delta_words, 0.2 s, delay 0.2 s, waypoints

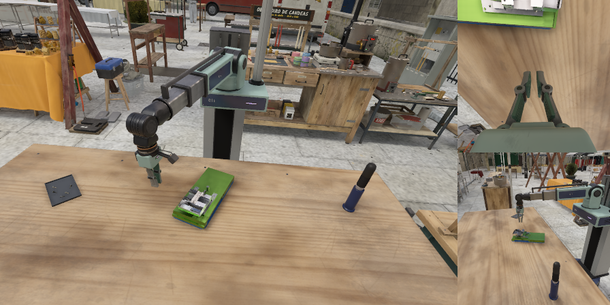R -219 583 627, 9 100 -2, -28 1 -96, 11. Base. Camera 686, 4 57 82, 100 -8 0

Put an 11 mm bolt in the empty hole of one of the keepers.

R left 67 down 14 away 21 tipaway 9 cw 50 tipleft 11
